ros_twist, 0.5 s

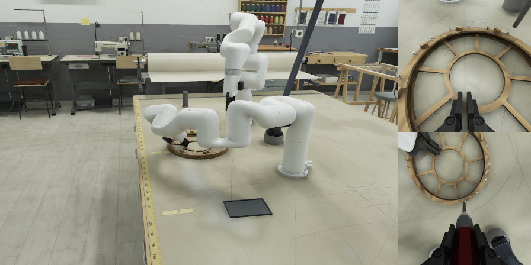R 259 25 221, 1 -1 -100, -56 -83 0, 32. L 481 5 34, -62 -36 -70, -50 87 0, 7. Camera 728 1462 645, -20 -91 -35, -98 21 2

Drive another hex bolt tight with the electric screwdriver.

right_twist: {linear: {x: -0.004, y: -0.004, z: -0.005}, angular: {x: 0.00, y: 0.00, z: 0.00}}
right_gripper: {position: 0.000}
left_twist: {linear: {x: 0.000, y: 0.000, z: 0.000}, angular: {x: 0.00, y: 0.00, z: 0.00}}
left_gripper: {position: 0.008}
